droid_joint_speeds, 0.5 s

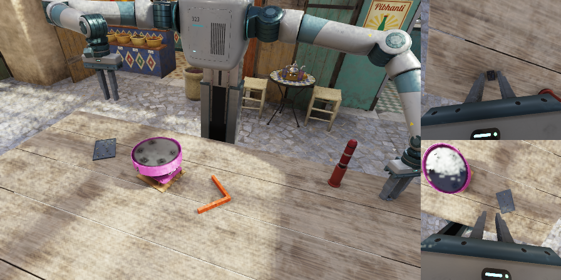R joints 96 62 -95 132 -88 88 60, 451 -294 279, 0 0 -100, 17 -98 0, 27. L joints 58 86 -103 66 -70 48 0, 341 812 12, 1 0 -100, 46 -89 1, 36. Torso joints 768. Base. Camera 1132 358 698, -76 -26 -59, -33 94 2

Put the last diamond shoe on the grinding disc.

[0.00, 0.00, 0.00, 0.00, 0.00, 0.00, 0.00, 0.79, 0.00, 0.00, 0.00, -0.01, 0.01, 0.01, -0.02, 0.76, 0.000, 0.000, 0.000, 0.000]
